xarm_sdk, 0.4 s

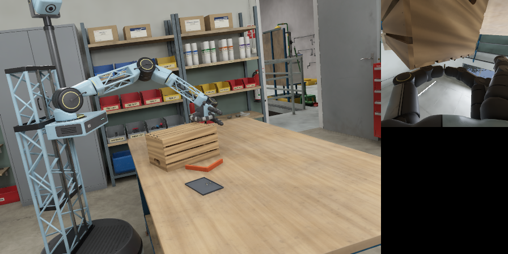R 756 61 942, -20 -97 -11, 98 -19 -5, 0, tips 0 -13 158, 30 115 165, 0 10 160, -30 114 165. Base. Camera 860 -1593 1250, -10 97 -20, 99 7 -13
arm.set_servo_cartesian([756.2, 61.1, 942.0, -155.3, 83.0, 103.5])
arm.set_gripper_position(0)
arm.move_thumb(0.0, -13.1, 157.5)
arm.move_index(30.3, 115.1, 164.5)
arm.move_middle(0.0, 9.9, 159.8)
arm.move_ring(-30.3, 114.5, 165.2)
base.move(0.0, 0.0, 0.0)

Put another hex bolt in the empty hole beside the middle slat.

arm.set_servo_cartesian([755.8, 60.9, 939.9, -156.7, 82.8, 102.4])
arm.set_gripper_position(2)
arm.move_thumb(0.0, -12.1, 156.5)
arm.move_index(30.3, 115.4, 164.4)
arm.move_middle(0.0, 8.9, 159.5)
